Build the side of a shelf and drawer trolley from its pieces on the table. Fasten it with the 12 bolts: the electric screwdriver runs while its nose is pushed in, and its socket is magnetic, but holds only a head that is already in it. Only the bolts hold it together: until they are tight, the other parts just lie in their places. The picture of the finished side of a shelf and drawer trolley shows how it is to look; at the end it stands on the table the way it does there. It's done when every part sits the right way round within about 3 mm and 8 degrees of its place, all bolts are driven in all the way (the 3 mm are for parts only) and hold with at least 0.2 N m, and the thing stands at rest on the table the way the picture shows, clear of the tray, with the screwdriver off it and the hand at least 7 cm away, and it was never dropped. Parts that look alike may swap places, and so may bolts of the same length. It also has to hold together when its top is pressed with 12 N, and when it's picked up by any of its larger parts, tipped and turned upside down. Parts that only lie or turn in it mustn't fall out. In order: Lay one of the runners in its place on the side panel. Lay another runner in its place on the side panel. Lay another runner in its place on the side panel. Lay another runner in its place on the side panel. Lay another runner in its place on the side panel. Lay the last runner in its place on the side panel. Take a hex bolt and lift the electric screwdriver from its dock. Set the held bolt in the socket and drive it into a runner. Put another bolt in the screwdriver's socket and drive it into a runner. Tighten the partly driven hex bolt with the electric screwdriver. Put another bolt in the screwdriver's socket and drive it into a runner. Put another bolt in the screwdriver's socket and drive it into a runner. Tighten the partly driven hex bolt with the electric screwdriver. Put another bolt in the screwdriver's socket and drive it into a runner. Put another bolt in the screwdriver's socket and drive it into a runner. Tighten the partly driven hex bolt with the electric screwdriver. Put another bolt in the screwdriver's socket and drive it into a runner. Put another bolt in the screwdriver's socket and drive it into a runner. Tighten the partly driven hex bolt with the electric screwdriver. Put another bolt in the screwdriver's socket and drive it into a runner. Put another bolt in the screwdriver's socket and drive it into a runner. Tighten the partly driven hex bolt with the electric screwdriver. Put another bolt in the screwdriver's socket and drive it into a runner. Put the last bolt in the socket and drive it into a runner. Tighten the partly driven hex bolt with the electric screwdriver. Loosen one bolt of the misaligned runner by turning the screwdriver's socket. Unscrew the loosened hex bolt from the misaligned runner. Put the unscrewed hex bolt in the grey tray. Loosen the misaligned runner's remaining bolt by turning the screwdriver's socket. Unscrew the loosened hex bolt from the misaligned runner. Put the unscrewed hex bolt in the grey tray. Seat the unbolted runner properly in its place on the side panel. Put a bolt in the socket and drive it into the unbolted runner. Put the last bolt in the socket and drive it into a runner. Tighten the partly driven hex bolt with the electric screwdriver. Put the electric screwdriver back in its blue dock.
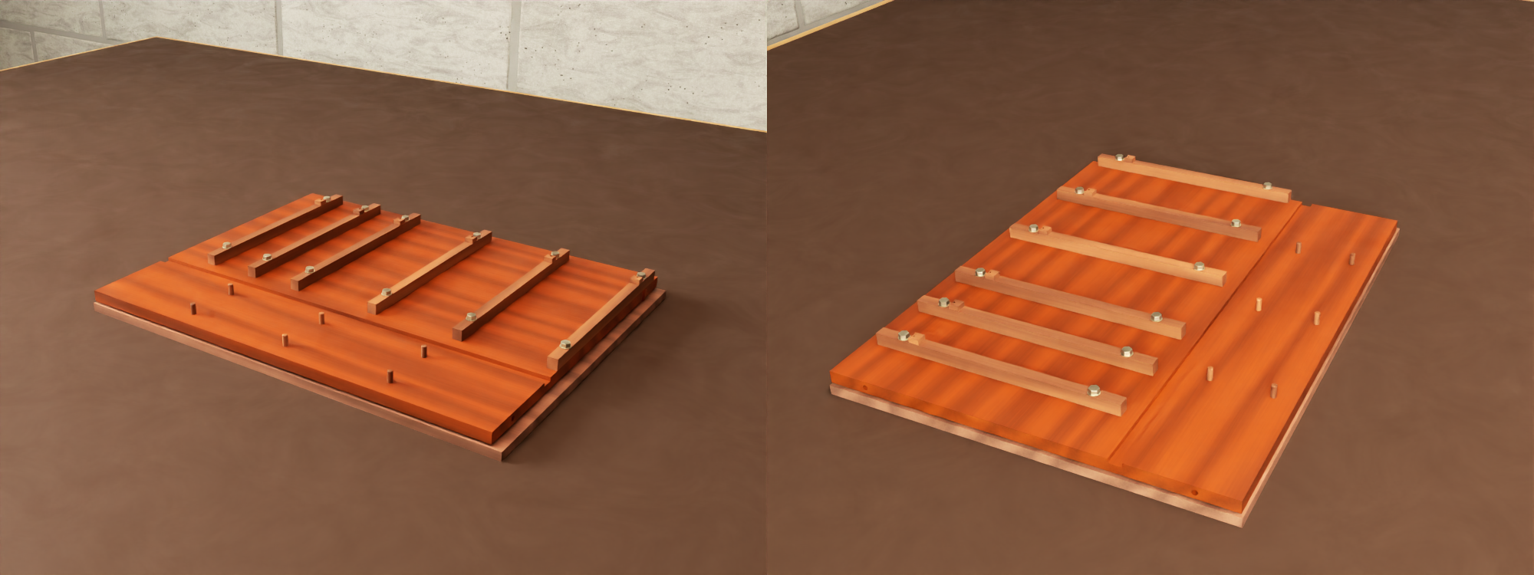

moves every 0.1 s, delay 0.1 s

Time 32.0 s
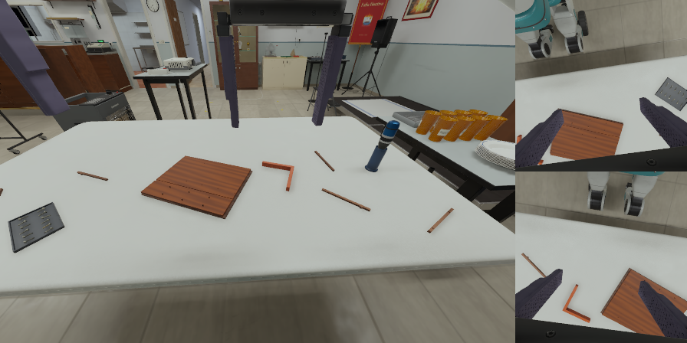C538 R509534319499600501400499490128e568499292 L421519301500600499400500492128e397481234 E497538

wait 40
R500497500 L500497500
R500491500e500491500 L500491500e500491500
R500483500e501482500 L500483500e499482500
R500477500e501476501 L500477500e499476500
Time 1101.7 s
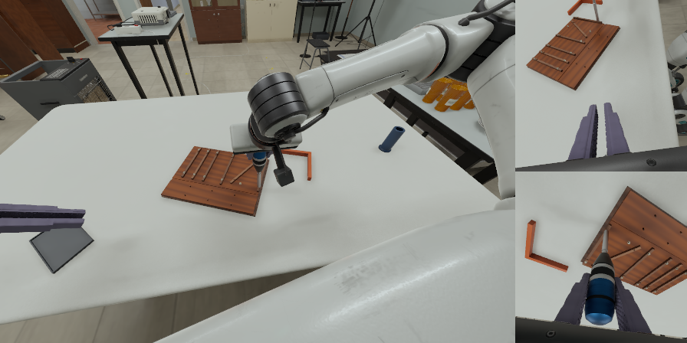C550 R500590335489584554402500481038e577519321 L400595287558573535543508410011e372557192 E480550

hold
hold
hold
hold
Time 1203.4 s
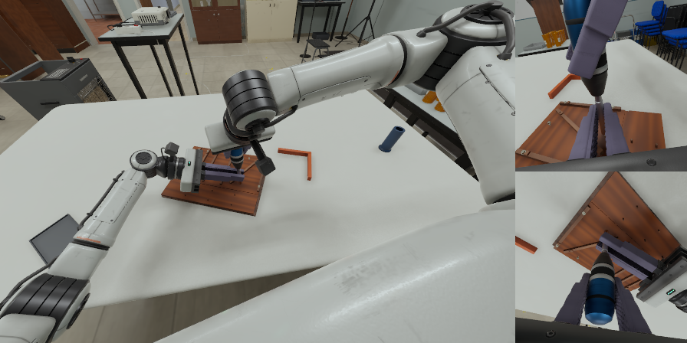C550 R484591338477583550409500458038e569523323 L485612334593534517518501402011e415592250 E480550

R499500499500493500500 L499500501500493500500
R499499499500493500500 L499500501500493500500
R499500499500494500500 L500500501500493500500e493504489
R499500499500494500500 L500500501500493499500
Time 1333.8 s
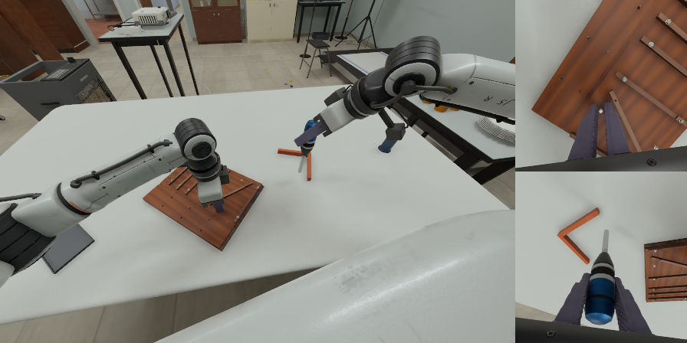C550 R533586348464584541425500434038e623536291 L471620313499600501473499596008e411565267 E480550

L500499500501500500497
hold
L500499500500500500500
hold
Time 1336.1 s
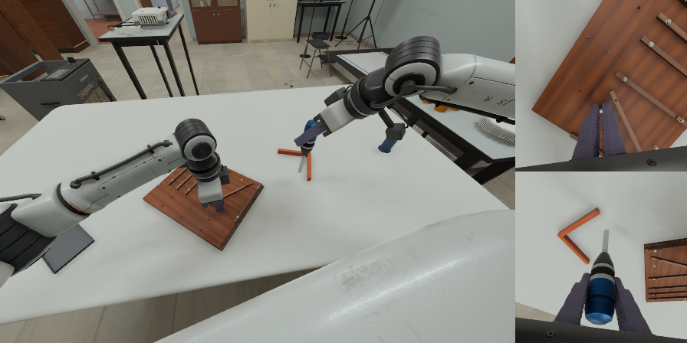C550 R533586348464584541425500434038e623536291 L472620313499600502473498596006e410565267 E480550

L500500500500480500500
L500500500500467500500
L500500500500462500500
L500500500500461500500
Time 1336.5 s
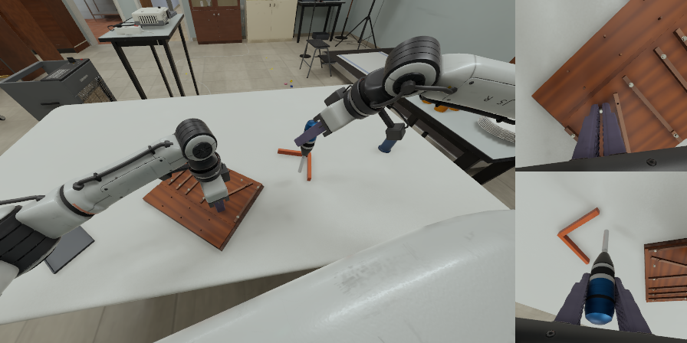C550 R533586348464584541425500434038e623536291 L471620313499600501447498585006e411567267 E480550

L500500500501461500500
L500500500501462500500
L500500500500462499500
L500500500500461499500
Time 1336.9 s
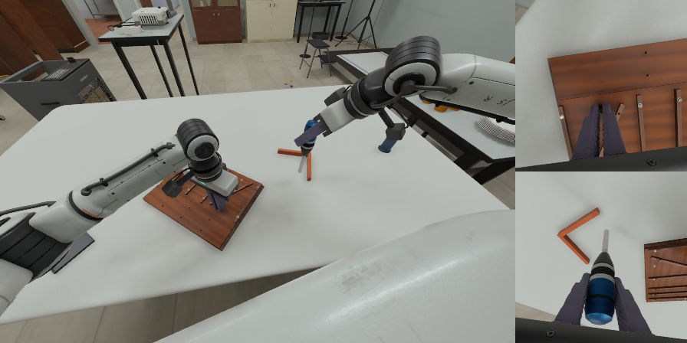C550 R533586348464584541425500434038e623536291 L470620313498600501409498540006e414571266 E480550

L500500500500461500500
L500500500500462500500
L500500500500462500500
L500500500500461500500
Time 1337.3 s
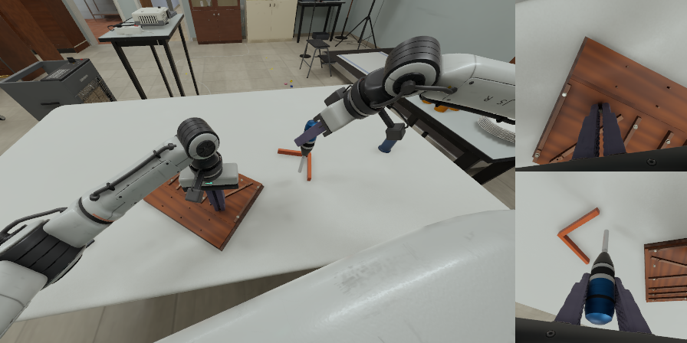C550 R533586348464584541425500434038e623536291 L470620313498600500402498482006e416575265 E480550

L500500500500461500500
L500500500501461500500
L500500500501461500500
L500500500500462500500
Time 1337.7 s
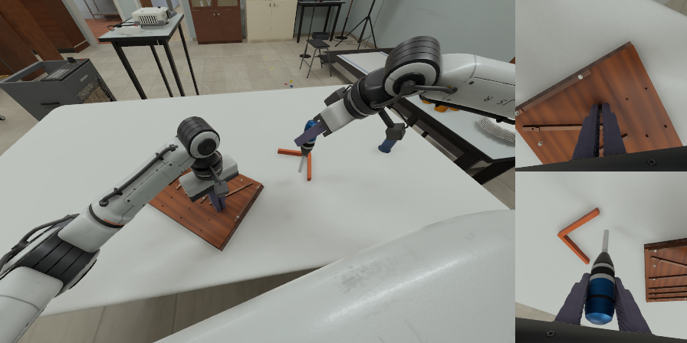C550 R533586348464584541425500434038e623536291 L469620312499600499429499429006e420580264 E480550

L500500500500462500500
L500500500501461500500
L500500500501461500500
L500500500500462499500
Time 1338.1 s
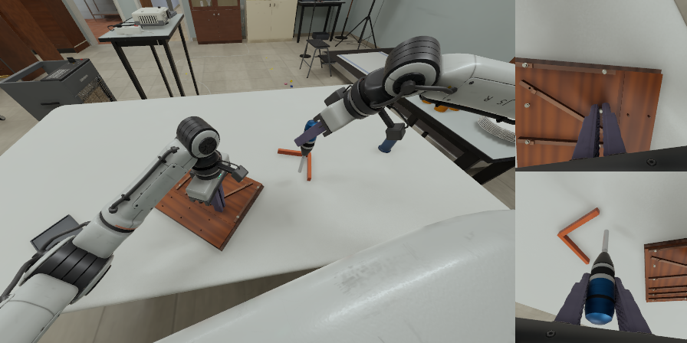C550 R533586348464584541425500434038e623536291 L469620311499600499481499402006e424584262 E480550

L500500500500467499500
L500500500500481500500
hold
hold
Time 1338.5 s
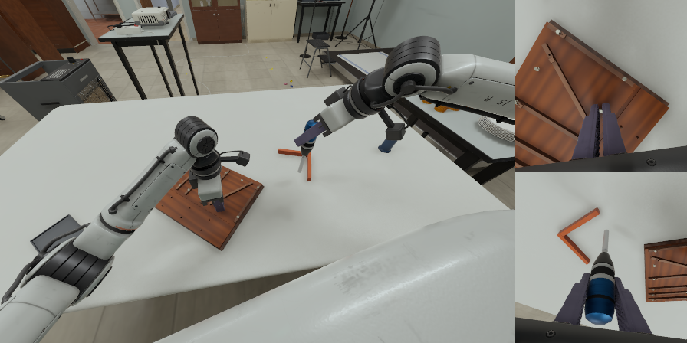C550 R533586348464584541425500434038e624536291 L470620311501600499527499404006e424584262 E480550

hold
L500500500500500500507e495495502
hold
hold
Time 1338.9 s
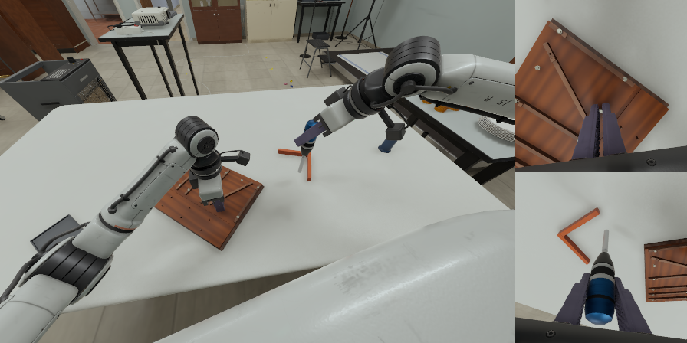C550 R533586348464584541425500434038e623536291 L470620311501600499527499404006e423583263 E480550

hold
hold
hold
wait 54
Le496496501
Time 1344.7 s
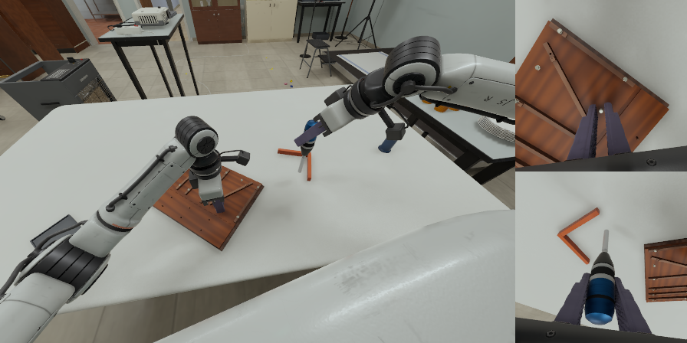C550 R533586348464584541425500434038e623536291 L470620311501600499527499404013e423583263 E480550

Le488486505
L500499500e482478508
Le481474508
Le483472508
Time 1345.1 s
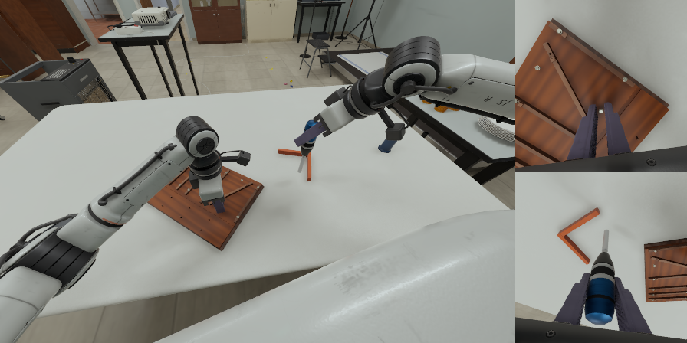C550 R533586348464584541425500434038e624536291 L470620311500600499527499404013e418577265 E480550

Le485471507
Le487471506
Le492480504
L499500500
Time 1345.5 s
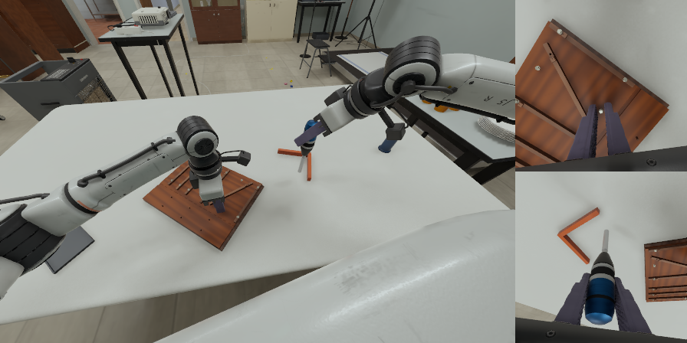C550 R533586348464584541425500434038e624536291 L470620311500600499527499404013e412565268 E480550

hold
hold
hold
hold
L500500500501500500500
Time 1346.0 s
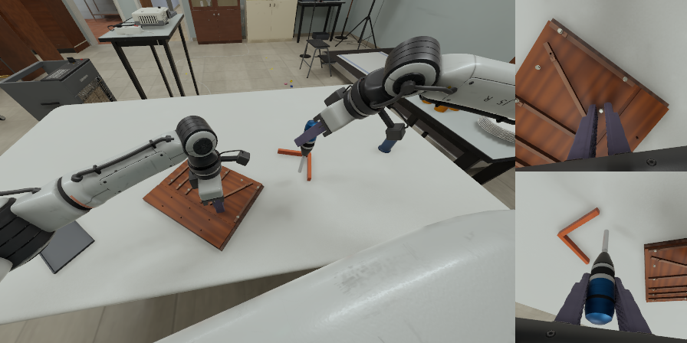C550 R533586348464584541425500434038e623536291 L470620311501600499527499404013e411563268 E480550

L500499500502501500500
hold
hold
L500500500
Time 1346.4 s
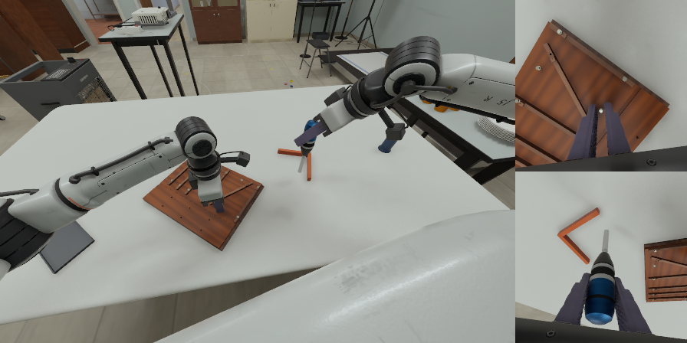C550 R533586348464584541425500434038e623536291 L470620311500600501527500404013e410563268 E480550

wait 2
L500500500500510500500
L500499500500532500500
L500499500500548500500
L500500500500553500500e496489502
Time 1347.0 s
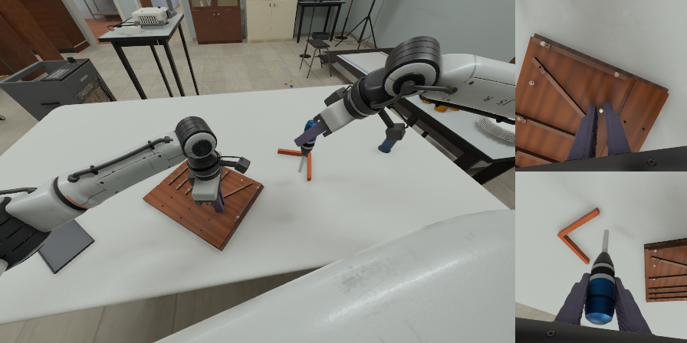C550 R533586348464584541425500434038e623536291 L469620311501600500494500400013e410562268 E480550

L500500500500554500500
L500500500500554500500
L500500499500554500500
L500500499500554500500
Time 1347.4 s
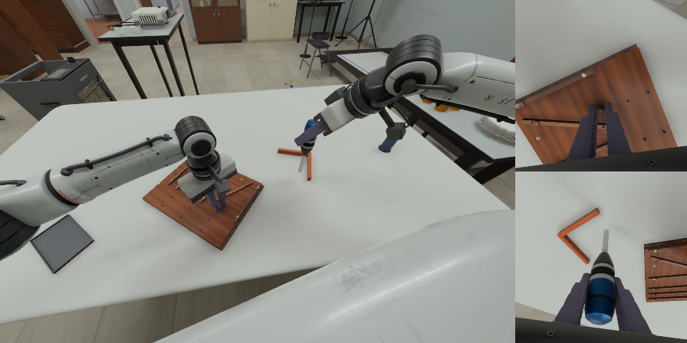C550 R533586348464584541425500434038e623536291 L469620312501600500423500437013e409558269 E480550

L500500500500554500500e499490502
L500500500499554500500
L500500500500553500500
L500500499500554500500
